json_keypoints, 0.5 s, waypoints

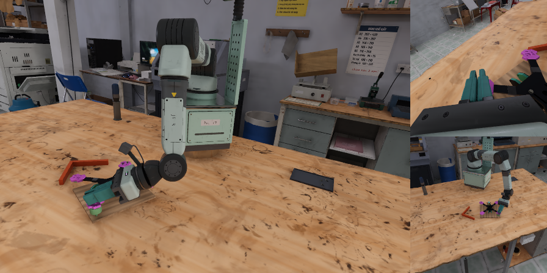R 393 388 832, 92 -8 -37, -8 -100 0, 6. Camera 286 953 1220, -29 -88 -37, -96 29 7
{"arm": {"points": [281.7, 397.1, 876.5, 393.7, 400.7, 831.6, 391.6, 374.8, 831.6]}}

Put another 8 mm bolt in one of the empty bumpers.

{"arm": {"points": [281.7, 397.4, 869.4, 395.1, 398.0, 828.7, 393.4, 378.0, 828.6]}}
